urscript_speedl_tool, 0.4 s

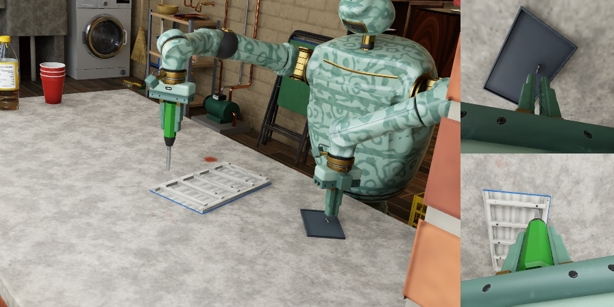R -119 461 1465, 0 100 1, -94 0 35, 31. L 317 615 1342, -1 100 -1, 94 1 34, 8. Base. Camera 1415, 3 34 94, 100 -9 0

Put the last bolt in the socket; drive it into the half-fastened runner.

speedl(in_tool([0.000, 0.000, 0.000, 0.00, 0.00, 0.00]), a=5) # right
rq_move(207) # right
speedl(in_tool([0.004, -0.003, 0.052, -0.01, 0.00, 0.16]), a=5) # left
rq_move(234) # left
set_base([0.000, 0.000, 0.000])
